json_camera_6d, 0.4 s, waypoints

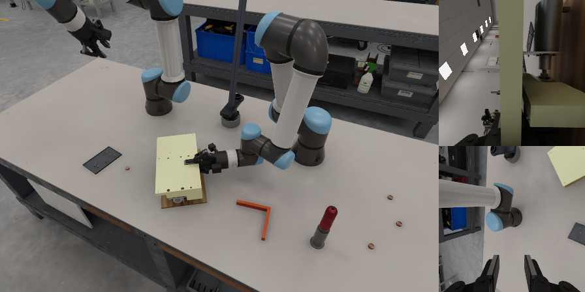R -424 -355 992, 17 22 96, -26 95 -18, 34. L -117 72 1112, -99 11 -9, 1 72 70, 14. Camera 911, -2 -72 -69
{"right": {"position": [-0.424, -0.355, 0.992], "rotation": [0.952, 0.217, -0.218, -0.257, 0.950, -0.176], "gripper": 0.034}, "left": {"position": [-0.117, 0.072, 1.112], "rotation": [-0.145, -0.689, 0.710, 0.014, 0.716, 0.697], "gripper": 0.014}}

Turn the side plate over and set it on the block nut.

{"right": {"position": [-0.424, -0.355, 0.992], "rotation": [0.952, 0.216, -0.218, -0.256, 0.950, -0.176], "gripper": 0.034}, "left": {"position": [-0.117, 0.073, 1.113], "rotation": [-0.145, -0.692, 0.707, 0.004, 0.715, 0.700], "gripper": 0.000}}
